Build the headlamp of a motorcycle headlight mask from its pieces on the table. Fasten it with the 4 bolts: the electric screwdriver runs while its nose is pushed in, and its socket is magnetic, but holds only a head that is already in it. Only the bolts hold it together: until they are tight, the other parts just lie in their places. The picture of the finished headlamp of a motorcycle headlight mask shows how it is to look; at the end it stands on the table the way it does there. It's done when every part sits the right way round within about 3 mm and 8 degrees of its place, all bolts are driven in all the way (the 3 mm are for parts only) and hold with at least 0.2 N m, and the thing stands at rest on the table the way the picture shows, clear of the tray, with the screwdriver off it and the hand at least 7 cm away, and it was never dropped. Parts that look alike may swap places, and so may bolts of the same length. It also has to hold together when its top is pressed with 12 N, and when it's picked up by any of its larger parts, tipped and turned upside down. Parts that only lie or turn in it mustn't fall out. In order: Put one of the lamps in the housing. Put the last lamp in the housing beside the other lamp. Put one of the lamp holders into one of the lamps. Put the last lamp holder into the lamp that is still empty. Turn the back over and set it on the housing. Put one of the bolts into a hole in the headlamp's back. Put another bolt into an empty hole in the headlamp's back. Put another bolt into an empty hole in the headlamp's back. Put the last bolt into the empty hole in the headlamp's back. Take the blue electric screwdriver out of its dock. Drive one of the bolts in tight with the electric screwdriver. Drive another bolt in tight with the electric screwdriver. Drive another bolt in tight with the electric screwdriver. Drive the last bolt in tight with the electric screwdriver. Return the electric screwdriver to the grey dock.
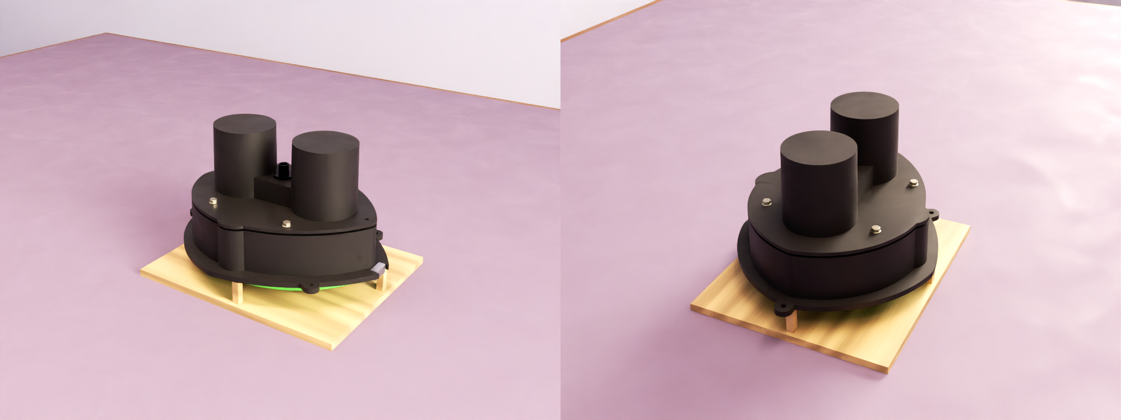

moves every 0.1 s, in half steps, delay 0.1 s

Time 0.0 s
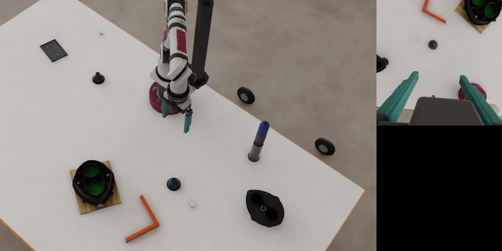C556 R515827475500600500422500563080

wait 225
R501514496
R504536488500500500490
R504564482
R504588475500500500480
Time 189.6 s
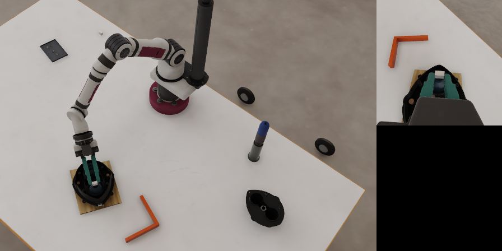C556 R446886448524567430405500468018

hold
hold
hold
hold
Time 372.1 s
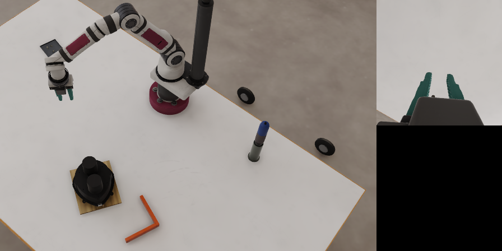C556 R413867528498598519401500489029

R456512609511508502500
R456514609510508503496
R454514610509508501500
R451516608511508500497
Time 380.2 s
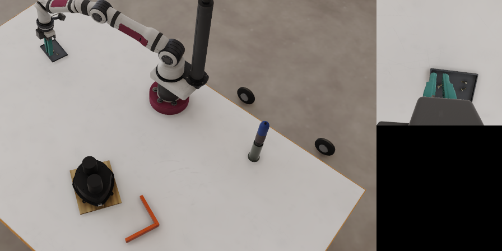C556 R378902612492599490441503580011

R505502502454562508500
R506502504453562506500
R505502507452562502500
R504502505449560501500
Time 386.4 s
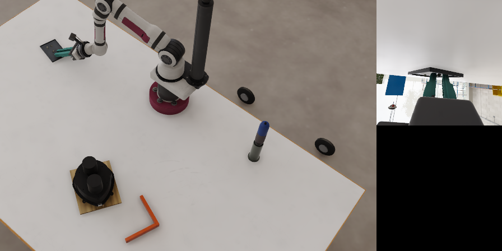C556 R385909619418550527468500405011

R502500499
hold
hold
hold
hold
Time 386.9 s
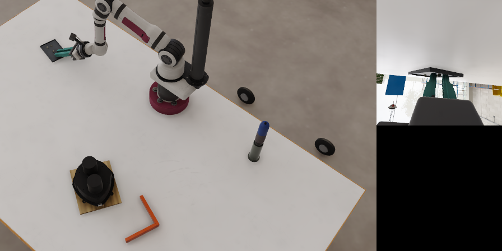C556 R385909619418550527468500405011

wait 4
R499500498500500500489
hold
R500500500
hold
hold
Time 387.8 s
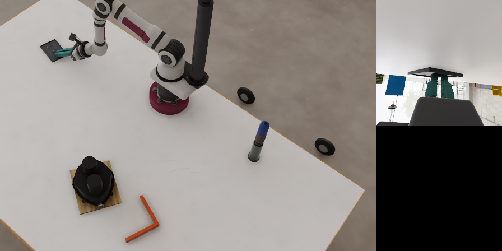C556 R385909619418550527468500405006

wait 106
R500492500500498500500
R500474500499492498500
R502454493500482494500
R507436478498468488500
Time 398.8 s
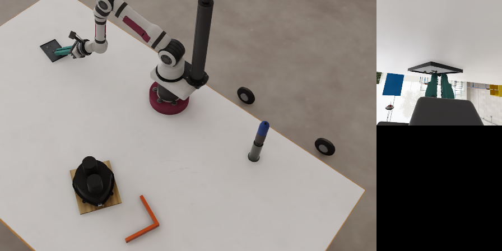C556 R385906619417551524472500404006

R516428461497454484500
R524430447498446482500
R531438438499442479500
R535446430501442478500
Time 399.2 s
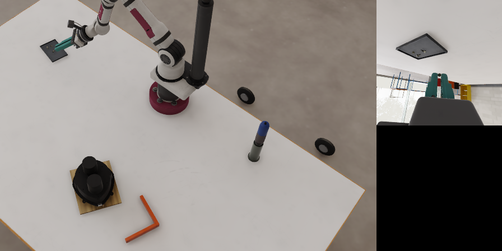C556 R389892610420560498504501400006

R537454423503442480500
R539460418505440479500
R541464411509438478500
R543468404512436479500
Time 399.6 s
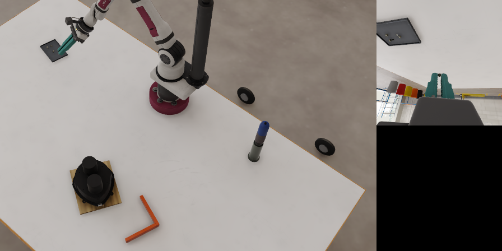C556 R396882595436572471543501410006

R545472399512434479500
R548476396514434480500
R548480396517434483500
R546482395518434485500
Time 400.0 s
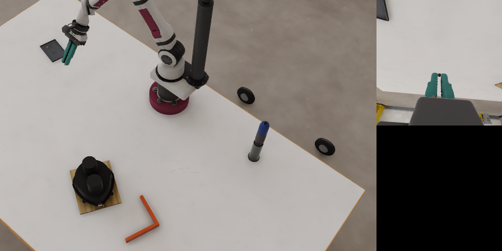C556 R405876575463583457578502438006

R547484394519436487500
R548486396519436489500
R548490396519436493500
R550492395520436495500
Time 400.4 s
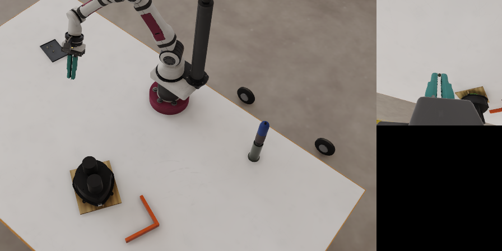C556 R414873554489591460598502479006

R549494393520436497500
R549496393522436501500
R547498394520436503500
R546500395519436506500
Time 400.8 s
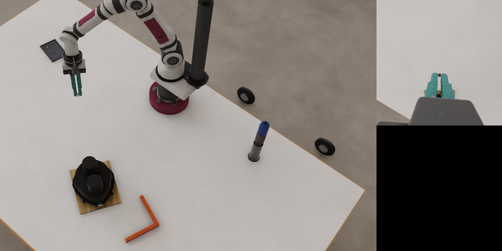C556 R424872532504597475597502524006

R546504395518436509500
R549506393517436511500
R551508393517434513500
R552512395516434516500
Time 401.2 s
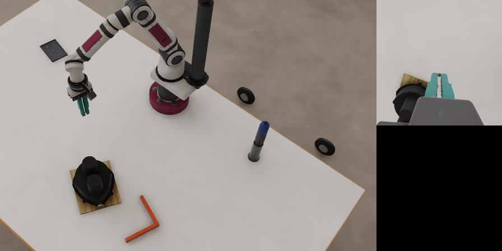C556 R433872511504600492577502564006

R548518396512434517500
R546522395509432520500
R544526395507428521500
R542532398504426524500
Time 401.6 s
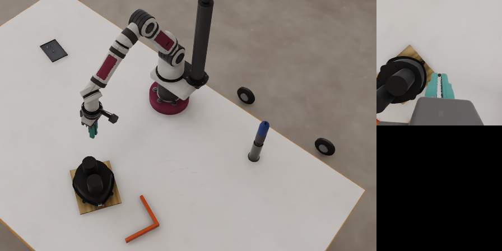C556 R442876489491600503538501593006

R539542408502428525500
R533550425498432524500
R524550447497442520500
R515546471496462512500
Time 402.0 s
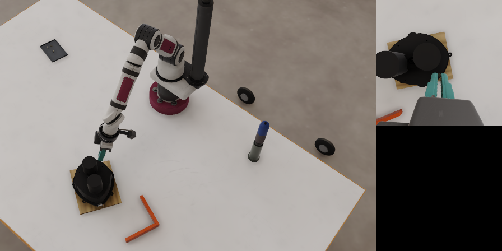C556 R449885471474597496489501599006

R509536490498480505500
hold
hold
hold
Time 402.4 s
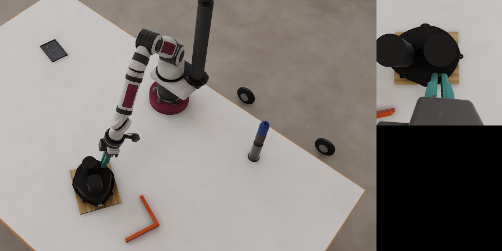C556 R451890469471595491476502597006

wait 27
R500502500
R501506502
R499510504
R499508503
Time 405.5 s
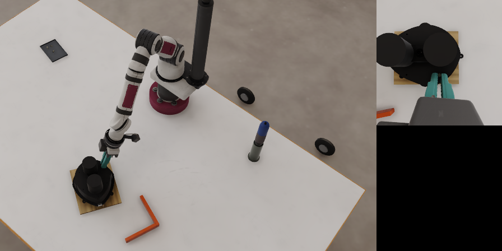C556 R451891469471595491476502597006

R501506502
R500506500
R501506502
R500506500
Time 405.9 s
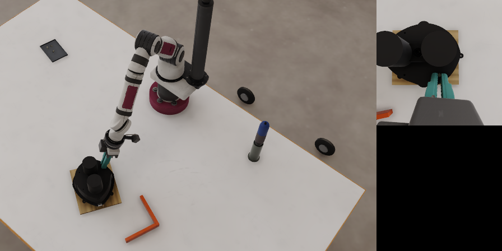C556 R451893470471595491476502597006

hold
R500502500
R500500500
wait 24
R500500500500500500515
R500500500500500500505
hold
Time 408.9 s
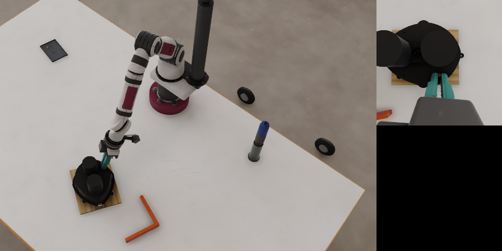C556 R451893470471595491476502597006

hold
hold
hold
hold
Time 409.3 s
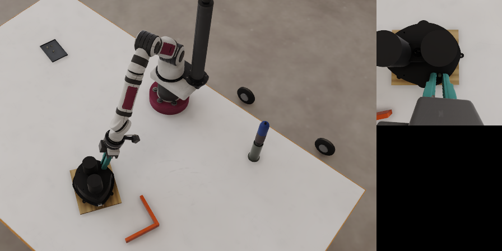C556 R451893470471595491476502597011

hold
hold
hold
hold
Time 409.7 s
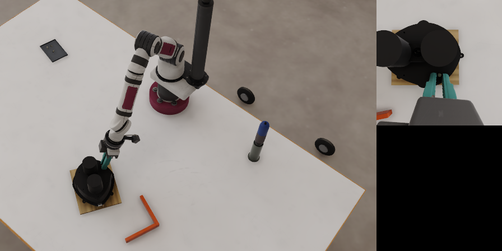C556 R451893470471595491476502597011

hold
hold
hold
hold
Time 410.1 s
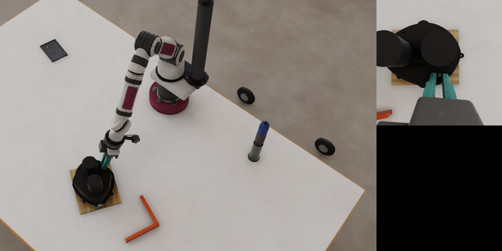C556 R451893470471595491476502597011

hold
hold
hold
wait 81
R501496502500498500500
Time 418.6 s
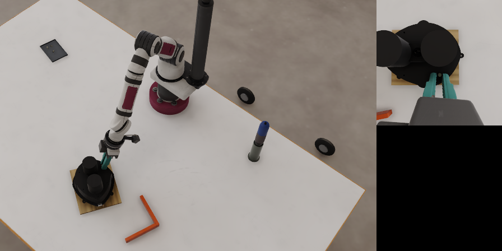C556 R451893470471595491476502597011

R497480503501496497500
R493462511502494493500
R483452529504488486500
R474450554506482481500
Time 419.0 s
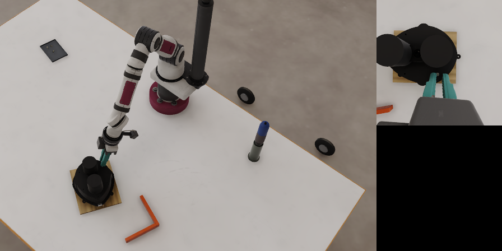C556 R450888471475596491473502596011

R467454573507478478500
R462460585509476478500
R459468593512476479500
R456474598514478480500
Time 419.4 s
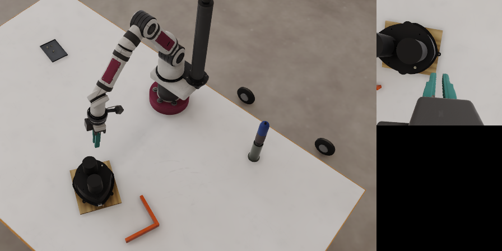C556 R443879487491599493458503591011

R454482599515480482500
R452486600515480482500
R453488601515480482500
R451490602516480484500
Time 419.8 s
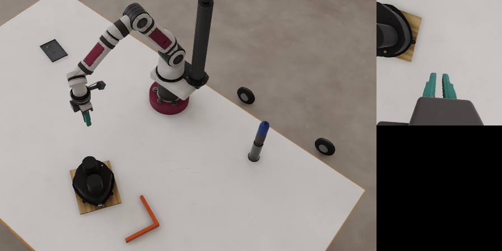C556 R433875507505600501445502583011

R450494605516480486500
R450500605516480486500
R452502604516480486500
R452502604518480485500
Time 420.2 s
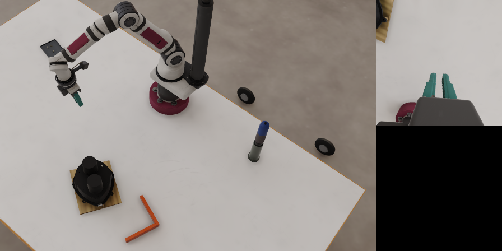C556 R423874528516598511434502575011

R454502603519480487500
R456504603519480487500
R454506603519480489500
R452510604519480489500
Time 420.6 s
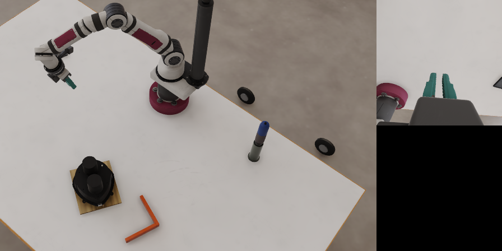C556 R414874549523594524424502565011

R452512604519480489500
R454514603520480491500
R453516601520480491500
R451518602522480490500
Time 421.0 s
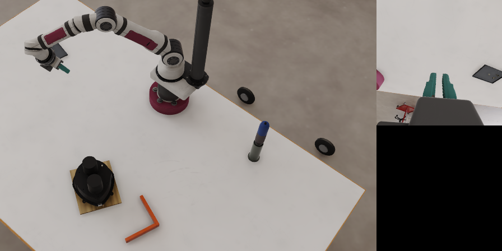C556 R405877570526588539416501554011

R449520603523480492500
R451524602521478493500
R453528601521478495500
R454532599523478494500
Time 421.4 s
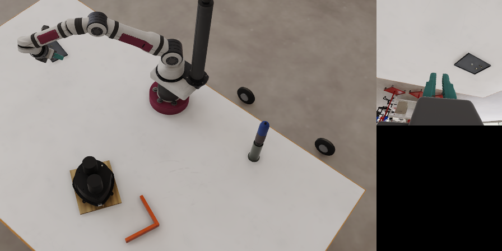C556 R395881590526580553409502542011

R456534596523478494500
R456540596524478496500
R457548589524476496500
R462558577525476498500
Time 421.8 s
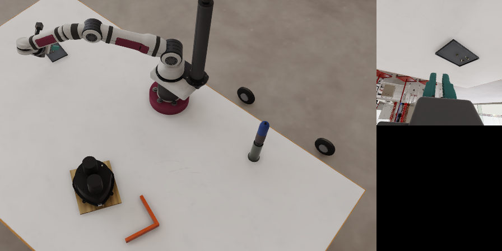C556 R387889610521570568404501529011

R468566564523478498500
R475570549521480499500
R482562528515486499500
R489546510509490501500
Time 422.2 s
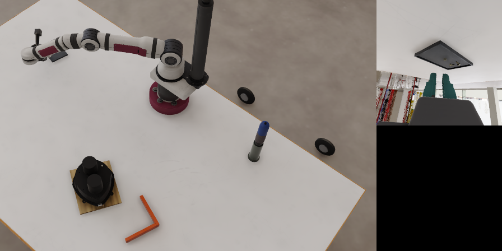C556 R381902622513559580401501516011

R494526502
hold
hold
hold
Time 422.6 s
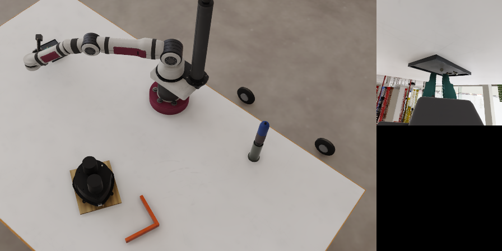C556 R381907623511557581401500513011

hold
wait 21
R498504501500496500500
R498506501500492500500
R498506501500492500500
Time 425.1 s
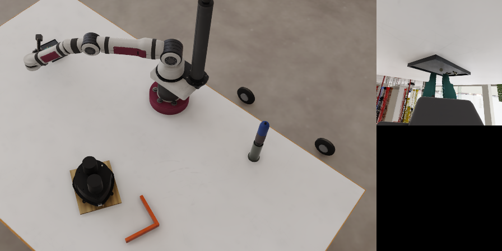C556 R380907623510557582401500512011

R497506499500494500500
R497506499500496500500
R498504501
R498504501
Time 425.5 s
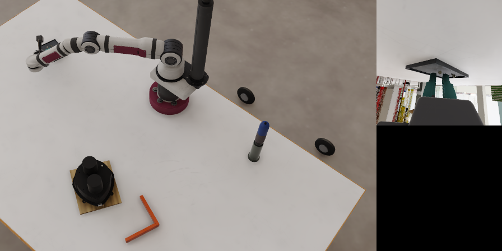C556 R380908623506557582400500507011

R498504501
R500506500
R500506500
R500506500
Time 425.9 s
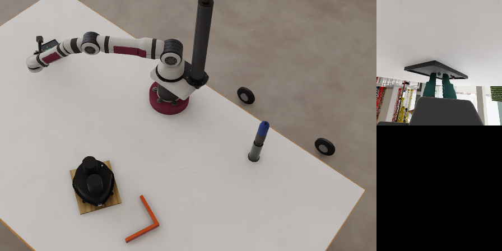C556 R380909623506557582400500507011

R500500500
hold
hold
hold
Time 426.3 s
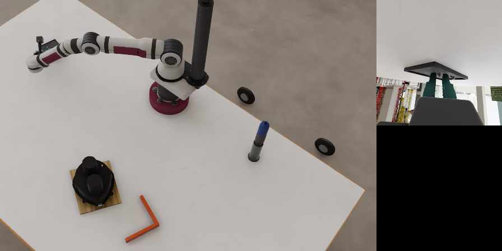C556 R379909623506557582400500507011

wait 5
R500500500500500500489
hold
hold
hold
hold
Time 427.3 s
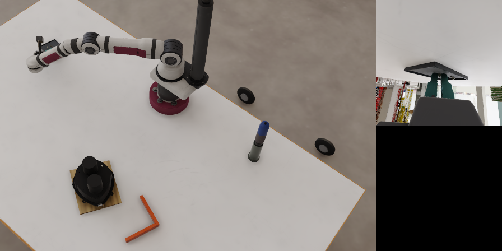C556 R379909623506557582400500507006

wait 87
R500498500
R502482499498498501500
R501462496496494501500
R504440482490490501500
R508428463483486500500
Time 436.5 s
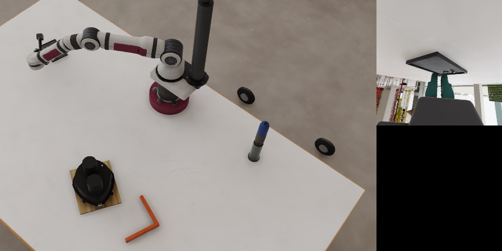C556 R380904622502559581400499504006

R519426445478482499500
R526430429478480497500
R532438417475478496500
R532448406475478496500
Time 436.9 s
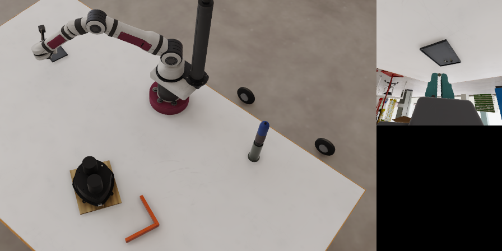C556 R384889610491570571401499489006

R531456402475478494500
R530462398476478493500
R529466396476478493500
R529470396476478492500
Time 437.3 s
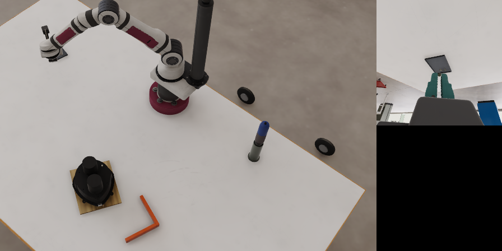C556 R390880589482580557404498473006

R530476398478478491500
R532482398478478491500
R531484396477478489500
R530486394477478489500
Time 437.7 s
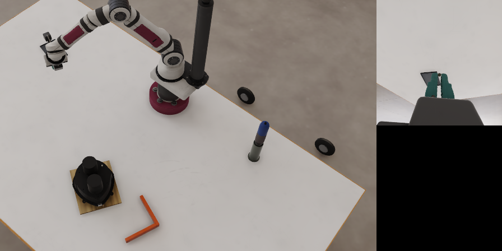C556 R397875568479589541409498459006

R532488393479478488500
R534488392478478486500
R533490391478478486500
R532494391478476486500
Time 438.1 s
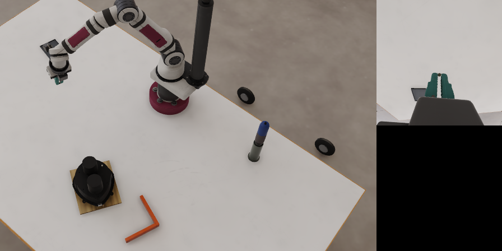C556 R404872546481595525416498445006

R532498391480476486500
R534498392479478484500
R533500391479478484500
R531500389481476483500
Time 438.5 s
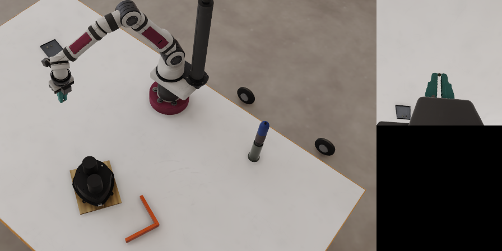C556 R411872525488599511426498433006

R530504392481476483500
R532506391481476481500
R532510393483476481500
R532514393483476481500
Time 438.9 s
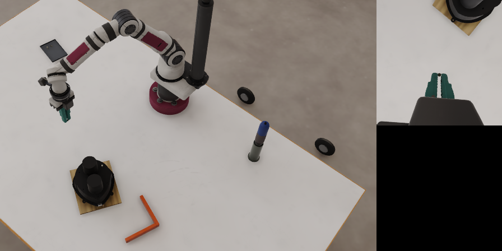C556 R417872502500600498438498421006

R532520391483476481500
R532522391484474478500
R530528394484474478500
R530534400483474476500
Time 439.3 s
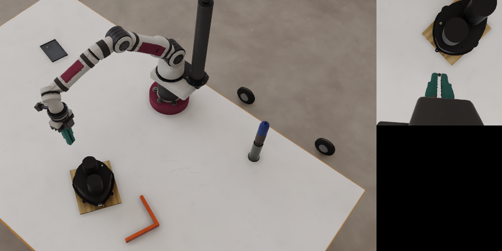C556 R424876481515598491453499412006

R528546412485474476500
R522554429488474477500
R514552455490482484500
R505544479493490492500
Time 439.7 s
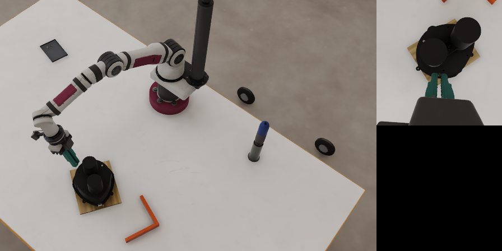C556 R429886465533593488469498405006

R502528493496496495500
hold
hold
hold
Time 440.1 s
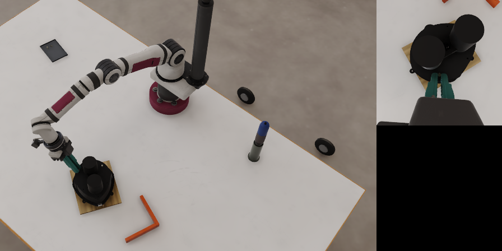C556 R430890464536592486472497404006

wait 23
R499502498
R499504496
R500508494
R501508496
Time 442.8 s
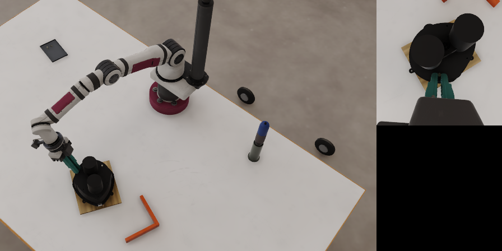C556 R429891463536592486472497404006

R501506497
R499504498
R499504498
R499506498
